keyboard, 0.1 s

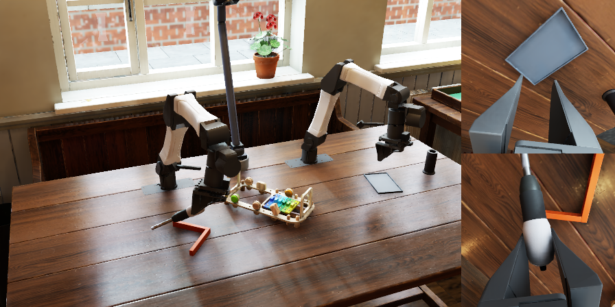R -115 820 1294, -15 97 -19, 14 22 97, 34. L 556 833 1668, 5 100 -5, 71 -1 71, 40. Camera 952, 0 44 90, 100 1 0

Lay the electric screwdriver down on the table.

R> a17 f11 w1 i2 q2 j4 x10
